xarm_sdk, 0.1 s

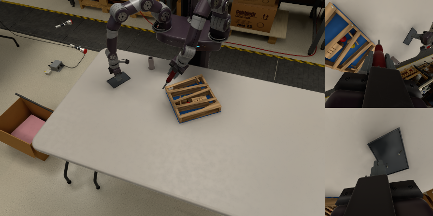R 352 -424 51, 0 5 -100, -73 -69 -3, 2. L 407 -9 259, -5 -41 -91, -25 -88 41, 34. Base. Camera 1487 334 1372, -58 -23 -78, -32 95 -4
right.set_servo_cartesian([352.5, -424.0, 50.6, -178.0, 2.2, -46.4])
right.set_gripper_position(16)
left.set_servo_cartesian([406.9, -9.2, 258.6, 155.8, -3.2, -14.4])
left.set_gripper_position(307)
base.move(0.0, 0.0, 0.0)

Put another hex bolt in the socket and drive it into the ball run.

right.set_servo_cartesian([366.5, -379.8, 59.4, -174.1, 6.2, -52.2])
right.set_gripper_position(0)
left.set_servo_cartesian([397.7, -17.8, 250.5, 143.3, -7.5, -4.7])
left.set_gripper_position(222)
